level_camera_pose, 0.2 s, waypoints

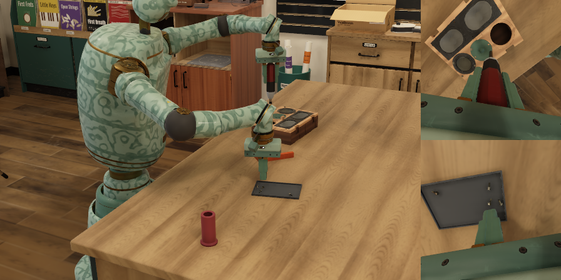R 142 812 1689, 2 100 -1, -98 2 19, 0. L 211 643 2187, 0 100 1, -100 0 -6, 31. Base. Camera 855, -1 38 93, 100 3 0
R535703672502600499402502519000 L553661797500600501400500494031 B500500500

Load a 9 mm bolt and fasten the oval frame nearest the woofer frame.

R535703672502600499401501483000 L553660797501600500400501495018 B500501500
